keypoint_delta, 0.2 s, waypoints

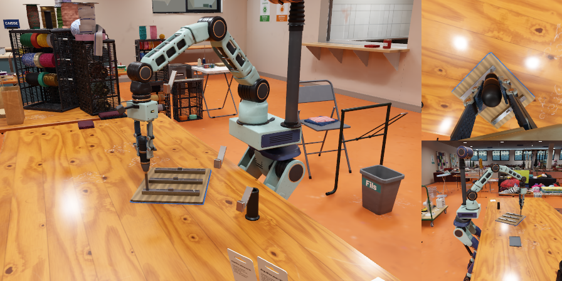R -242 444 1243, -1 100 0, -82 -1 58, 35. Base. Camera 620, -1 31 95, 100 2 0

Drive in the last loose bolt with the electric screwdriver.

R500505500492500507507500496 B500500500
